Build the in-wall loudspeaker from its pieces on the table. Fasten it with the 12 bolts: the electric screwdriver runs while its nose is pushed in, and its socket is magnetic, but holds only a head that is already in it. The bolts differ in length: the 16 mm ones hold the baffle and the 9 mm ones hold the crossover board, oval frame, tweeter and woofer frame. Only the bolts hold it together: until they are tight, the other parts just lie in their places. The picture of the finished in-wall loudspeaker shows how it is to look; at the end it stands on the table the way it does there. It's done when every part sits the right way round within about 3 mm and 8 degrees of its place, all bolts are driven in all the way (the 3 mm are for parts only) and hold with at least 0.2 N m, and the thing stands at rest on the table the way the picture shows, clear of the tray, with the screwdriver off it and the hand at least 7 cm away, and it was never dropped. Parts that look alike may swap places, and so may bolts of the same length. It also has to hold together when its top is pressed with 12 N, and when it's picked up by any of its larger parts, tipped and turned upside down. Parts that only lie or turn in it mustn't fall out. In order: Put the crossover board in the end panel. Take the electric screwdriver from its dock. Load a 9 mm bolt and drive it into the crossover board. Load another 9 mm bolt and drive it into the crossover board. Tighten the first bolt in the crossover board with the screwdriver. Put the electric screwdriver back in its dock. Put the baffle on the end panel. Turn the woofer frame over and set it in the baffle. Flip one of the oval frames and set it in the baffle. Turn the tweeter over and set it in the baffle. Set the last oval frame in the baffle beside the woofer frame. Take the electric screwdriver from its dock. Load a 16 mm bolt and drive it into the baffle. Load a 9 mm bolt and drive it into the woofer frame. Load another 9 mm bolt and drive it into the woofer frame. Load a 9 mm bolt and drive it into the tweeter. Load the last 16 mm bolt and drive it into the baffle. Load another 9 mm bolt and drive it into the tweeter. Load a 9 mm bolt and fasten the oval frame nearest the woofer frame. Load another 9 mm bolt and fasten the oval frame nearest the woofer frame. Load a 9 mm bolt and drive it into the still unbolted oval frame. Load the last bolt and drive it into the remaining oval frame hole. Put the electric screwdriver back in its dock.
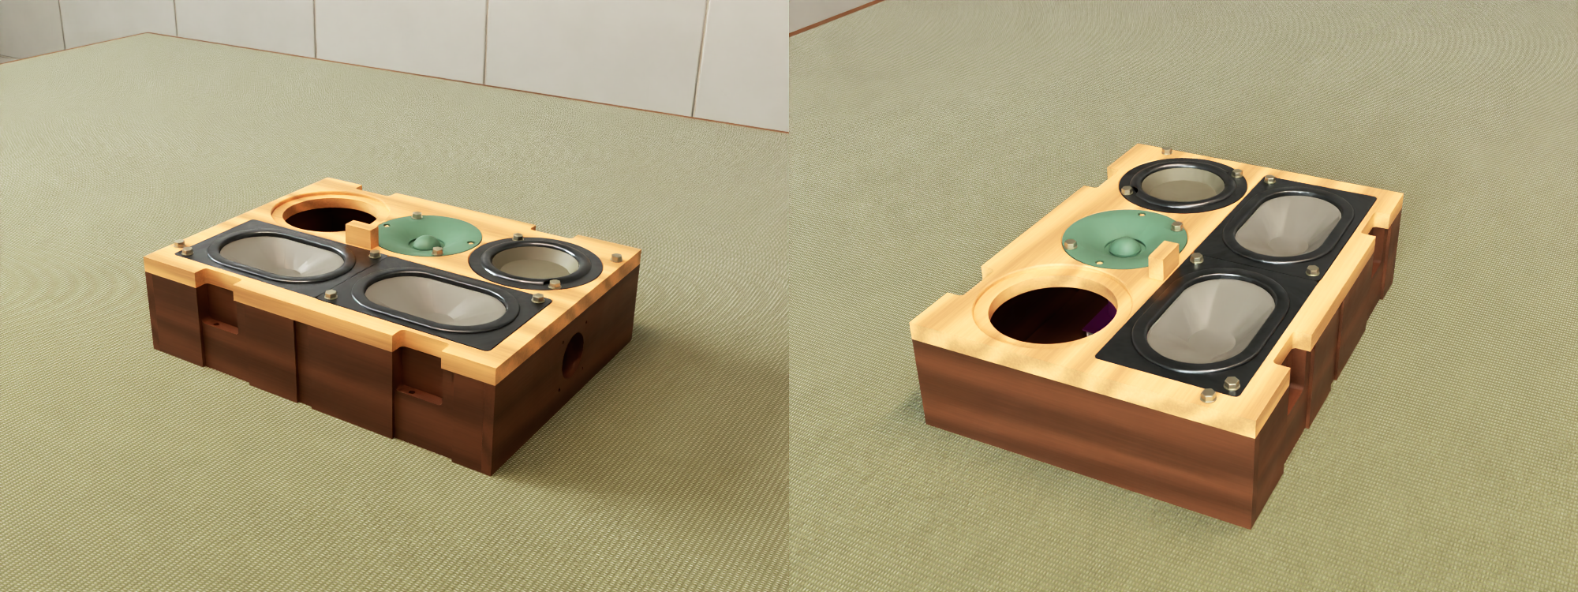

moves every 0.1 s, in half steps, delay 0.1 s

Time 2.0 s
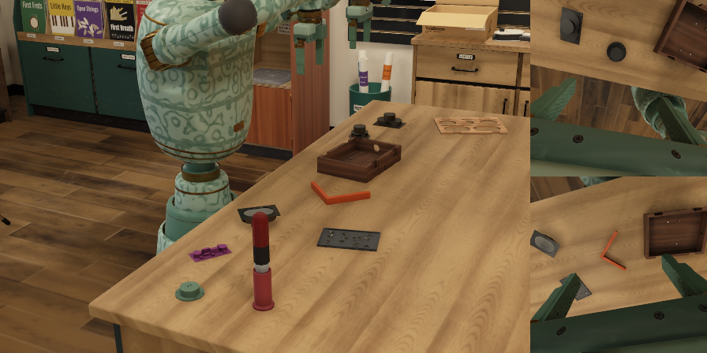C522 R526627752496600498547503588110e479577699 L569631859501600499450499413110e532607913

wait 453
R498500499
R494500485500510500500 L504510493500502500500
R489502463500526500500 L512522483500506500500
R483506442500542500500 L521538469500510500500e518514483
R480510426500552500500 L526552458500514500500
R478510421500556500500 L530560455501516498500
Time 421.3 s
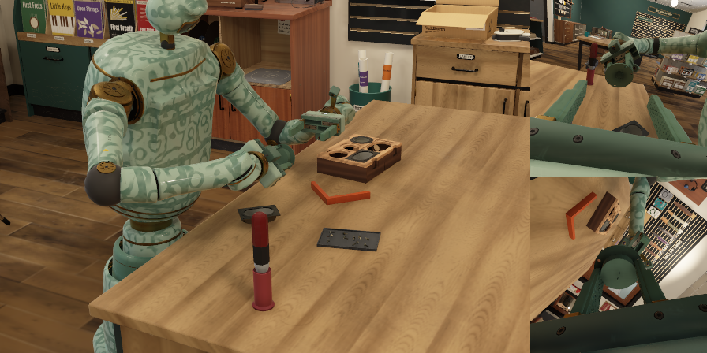C522 R507661682545521587442433546043e410647607 L518658709452499412412503548082e501689804

R529478539532506500500 L485498474
R516488522517504499500e512542521 L481500468
R507494511506502500500 L480500466
L481500468
L483500473
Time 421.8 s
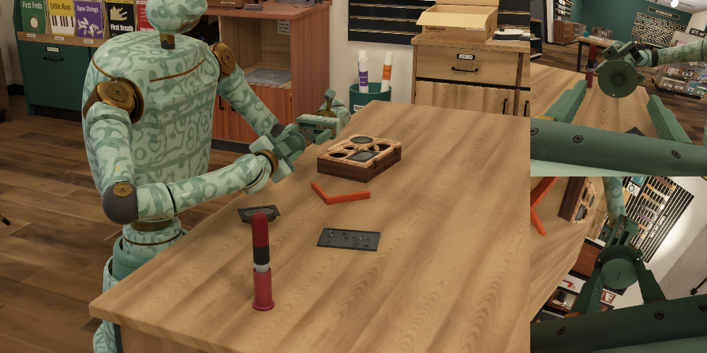C522 R513656689548504588444424534043e417662614 L514658701452499412412503548082e500691797

L490498484
hold
R499500502
hold
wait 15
L496498494
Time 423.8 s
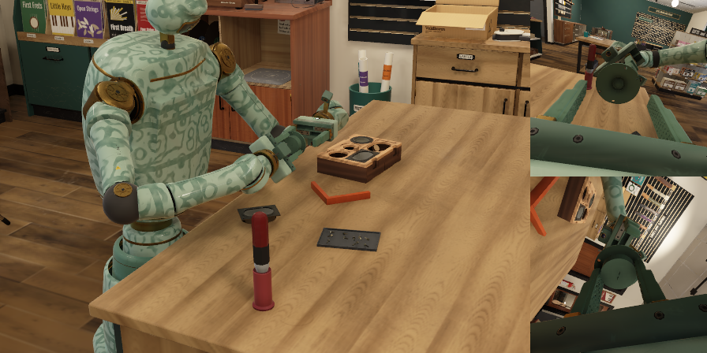C522 R513657689548504588444424534043e417662614 L513658699452499412412503548082e500691796

L490496480497502501500
L485496470
L486496472
L491498482
hold
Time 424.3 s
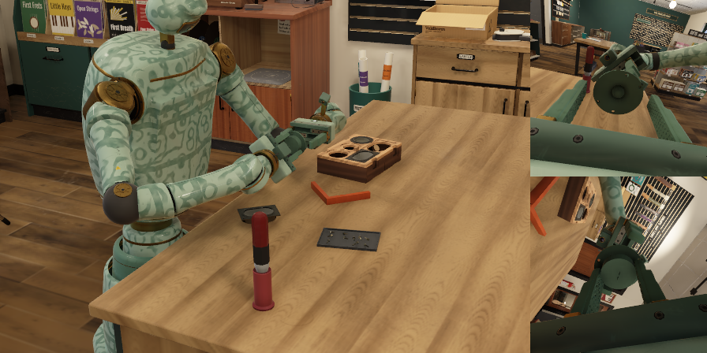C522 R513657689548504588444424534043e417662614 L510658693451498413413503549082e500691791

hold
L500500500500500500471
hold
L497498501
hold
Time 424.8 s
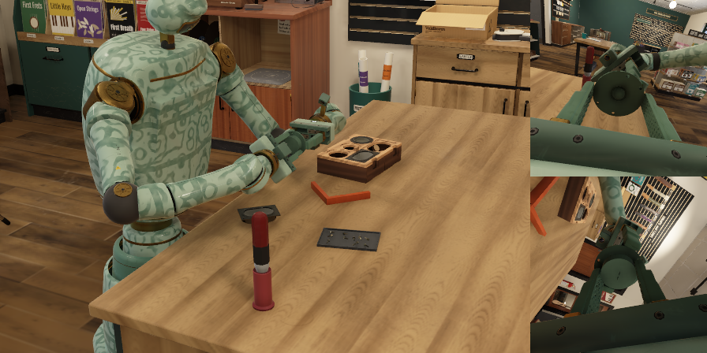C522 R513657689548504588444424534043e417662614 L510658692451498413413503549064e500691790

hold
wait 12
R498500499500500500514
R498500499500500500511
hold
R492498487e487506500
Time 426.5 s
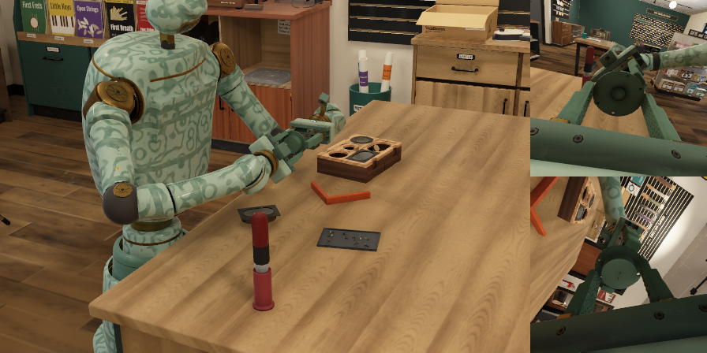C522 R513657689548504588444424534054e417662614 L510658692451498413413503548064e500691791

R481496468e471510499
R474498458e463512498 L506504515508500496500
R475498456e465512499 L514510534515500492500
R483500469 L527516559523500489500
L532520580530500485500
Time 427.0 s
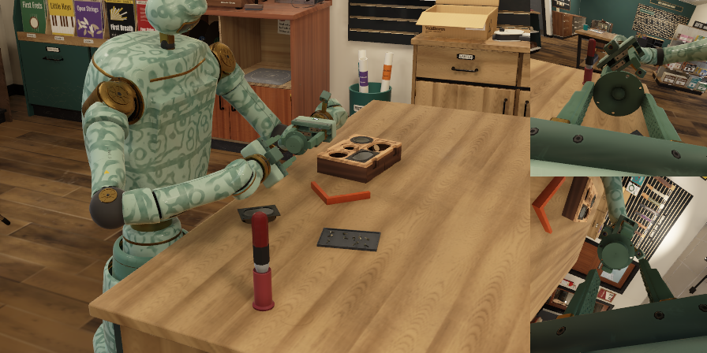C522 R508657680548504588444424534054e409664614 L513660699452509413412502548064e504688798

L539524593536500480500e536446583
L539526597538500481500
L539526597538500481500
L539526599538500481500
L541526600538502481500
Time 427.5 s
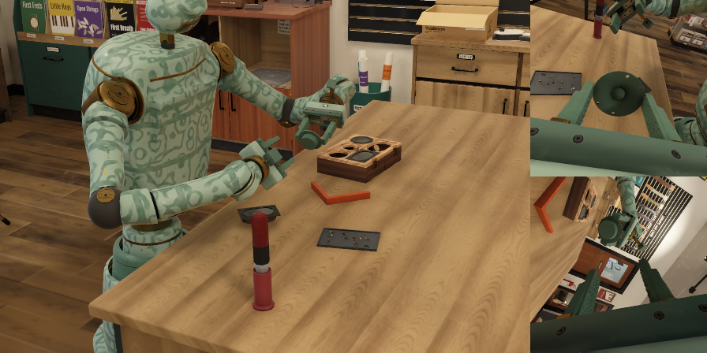C522 R508657679548504588444424534054e408664614 L524666725458546422412501548064e511672820

L543526600540502482500
L543524599540500482500
L544526601539500479500e499442548
L546524604539500479500
L545522606540500480500
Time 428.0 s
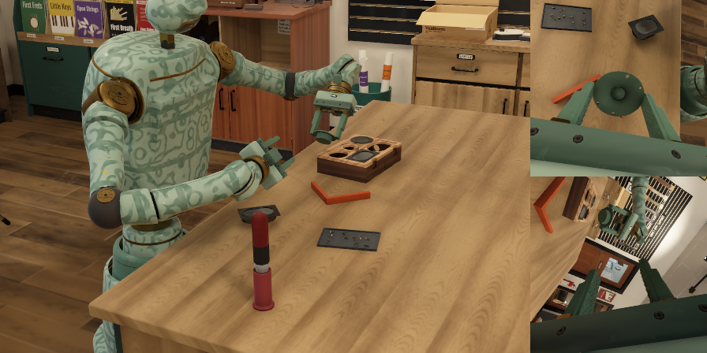C522 R508656679548504588444424534054e408664614 L534672749467574441412500548064e512658833

L544522603540500482500
L544522603538498481500
L544522601539498479500
L546520604539500479500e489474522
L544520603538500481500
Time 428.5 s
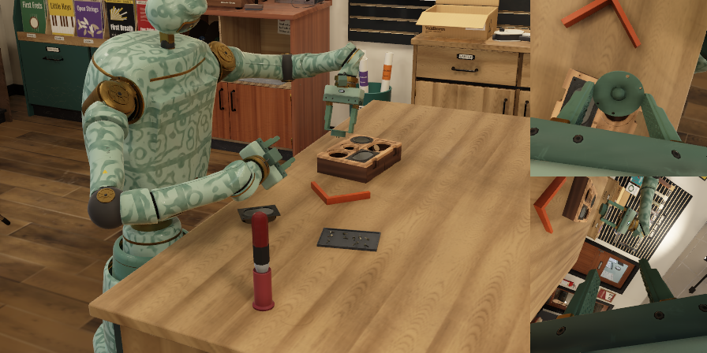C522 R508657680548504588444424534054e408664614 L547677778485595473411499547064e509644843

L544520603538500481500
L536522588533500482500
L525526563526500485500
L515532537515498492500
L507536517
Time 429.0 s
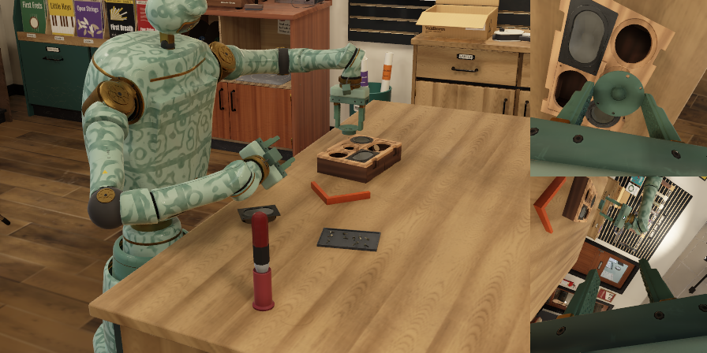C522 R508657680548504588444424534054e408664614 L555684798498600498411499546064e506641847

L503536505503500499500
L500532500
L498522499
L498512499
hold
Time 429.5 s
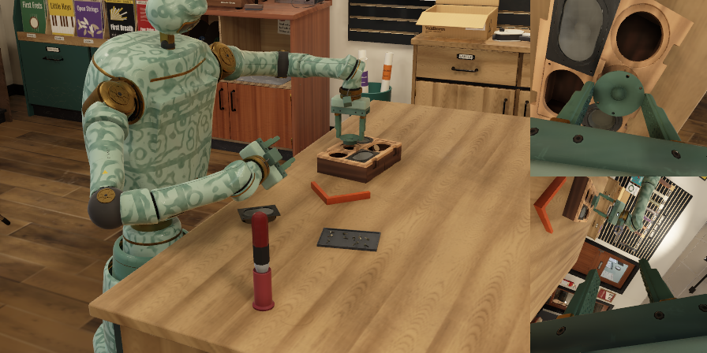C522 R508657680548504588444424534054e408664614 L556691798498600499411499545064e505643847

L500500500
hold
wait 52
L500500500497500501500
L500506500491500503500
L500510500485500506500
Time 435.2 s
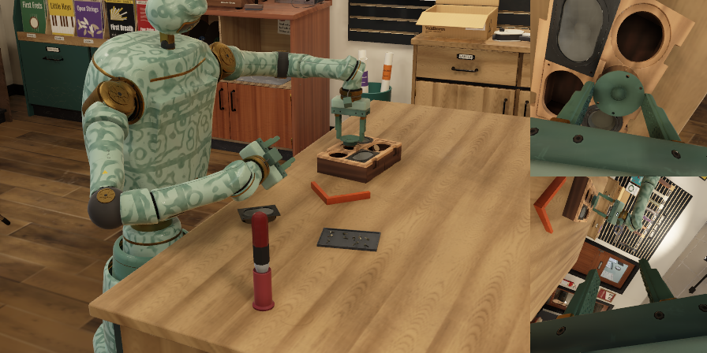C522 R508657679548504588444424534054e408664614 L556692798497600496411499546064e504643847

L499508502483500507500
L501504503485500508500
L501506504
L499506502497500501500
L499504502
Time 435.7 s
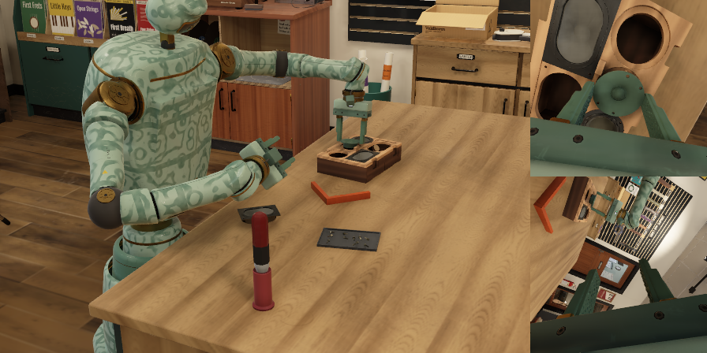C522 R508657680548504588444424534054e408664614 L556694799492599486411499546064e503643848

hold
L501500503
L499500502
L500500500505500497500
L500500500508500494500
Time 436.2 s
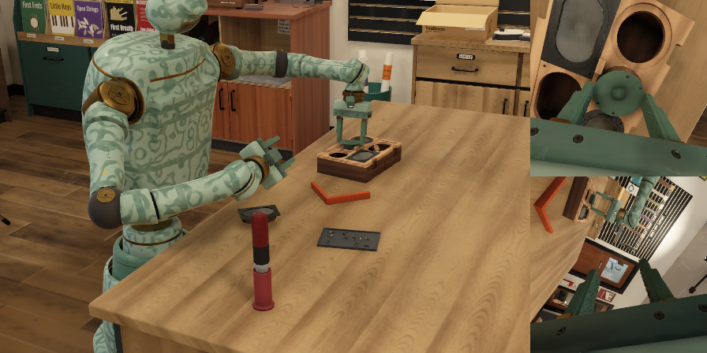C522 R508657680548504588444424534054e408664614 L556695799493599487411499546064e503643848

L498502499510500495500
L498502499512500496500
L498502499512500496500
L498504499510500495500
L498506499506500496500
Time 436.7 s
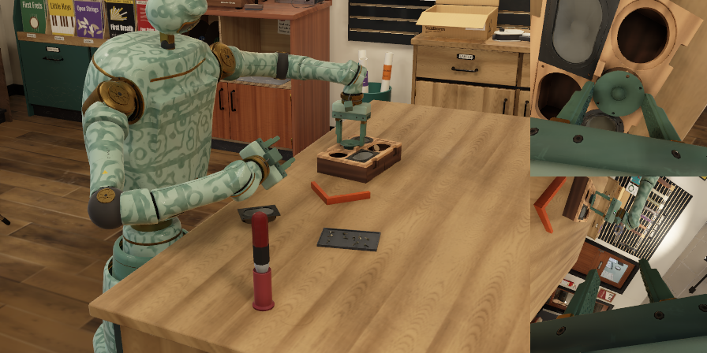C522 R508657679548504588444424534054e408664614 L556695799497600497411499546064e504644847

L498508499
L498506499
L500504500
hold
hold
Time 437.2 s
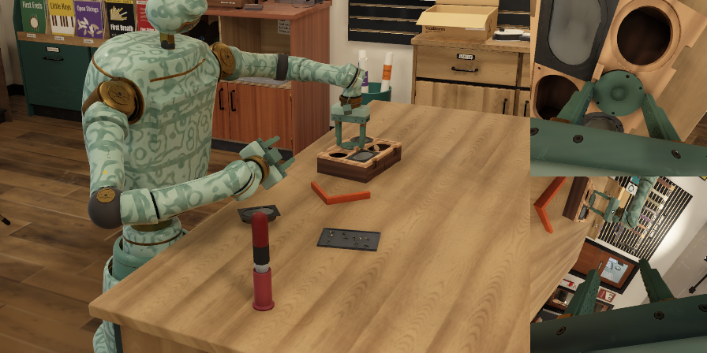C522 R508657680548504588444424534054e408664614 L556697798499600498411499546064e504645847

hold
hold
L500500500500500500514
L500500500500500500508
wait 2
L497498501
L497490501
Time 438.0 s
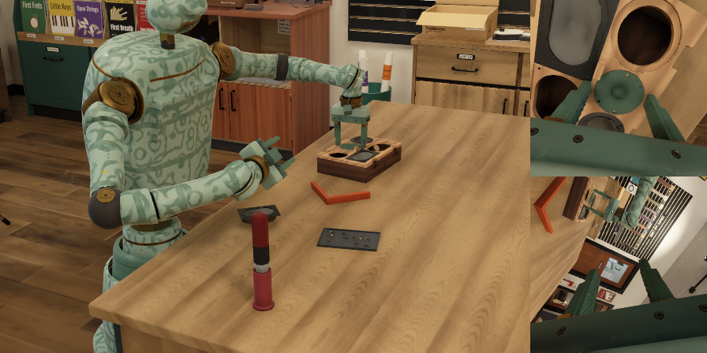C522 R508657680548504588444424534054e408664614 L556697798498600498411499546072e504646847

L498482499
L500476500
L500474500
L500480500
hold
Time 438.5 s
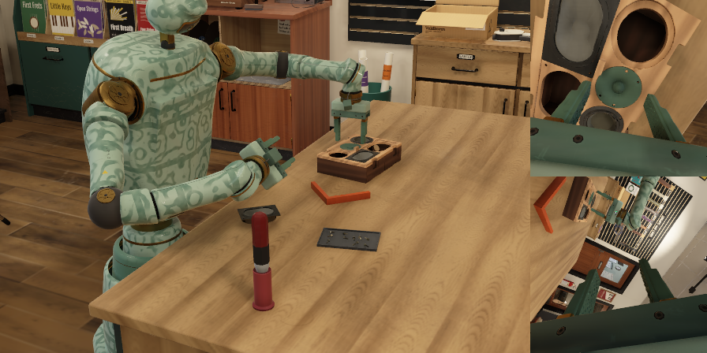C522 R508657680548504588444424534054e408664614 L556693799499600498411499546072e505644847

hold
hold
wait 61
R492502493495500503500 L498488499
R482506477485500508500e480484489 L497468497
R468510458475500513500e470474484 L485454482500504500514
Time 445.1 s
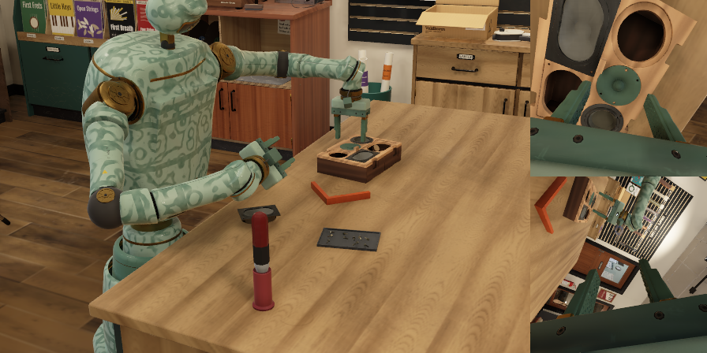C522 R507657679548506588445424535054e408663613 L556691798498600498411499546072e505643847

R455516439464500520500e459456476 L466456455500512500500
R447520425456500523500 L454466430500518500514
R443522418454500525500 L445478417500520500500
R441520417453498527500 L440488413502522501500
R439518417451498526500 L439496410500522500500
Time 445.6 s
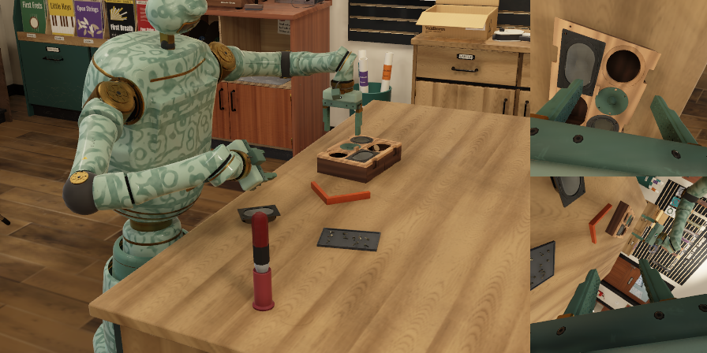C522 R494663660543546578459433562054e395647606 L546681783499600499418500557092e511645841

R440520415451500526500 L441498411499520502500
R438520414451500526500 L440498413499520502500e538526437
R438520414451498526500 L440498413500522500500
R438518412451498526500 L439500410500522500500
R439516410451500528500 L439500410499522502500
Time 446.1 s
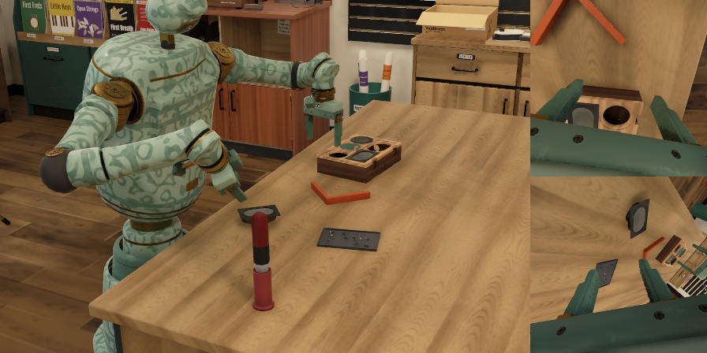C522 R479668640530580552471455585054e388637605 L532681761499600500429499571092e519649828

R437512412453500529500 L441500411497520501500e536498417
R437512412453500527500 L439500410497520501500
R438512414454500525500 L438498412500522500500
R447510424458500524500 L440498413500522500500
R458506442467498518500 L440498413497520501500e509506398
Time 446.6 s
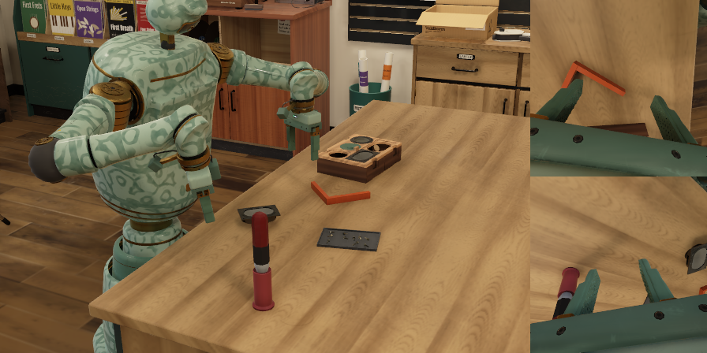C522 R461673613506599509479493598054e383631605 L514681735499600501447499585092e530649798

R474504464479498512500 L443500412497520501500e502498399
R487500483 L443500412497522501500
L443502412498522499500
L442506413500520500500
L442514415499520502500e469520403
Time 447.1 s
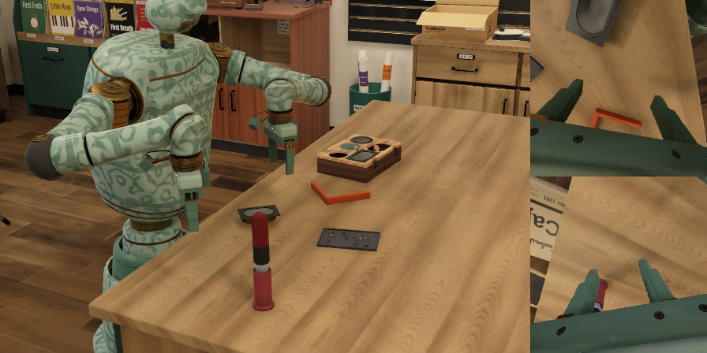C522 R456673606499600496479503598054e382631606 L501681713499600501462499593092e529648775

L445526419497520501500
L453532432497518501500
L466528449498514499500
L479520468497510501500
L490510484e483522488
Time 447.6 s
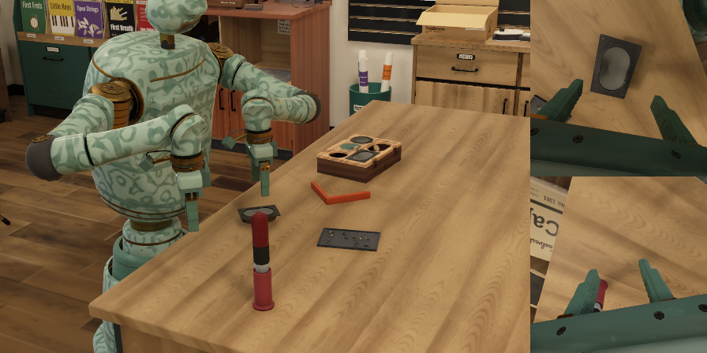C522 R456673606499600496479503598054e382631605 L488688693499600502479498598092e519654753

L496504494
hold
L500500500
hold
hold
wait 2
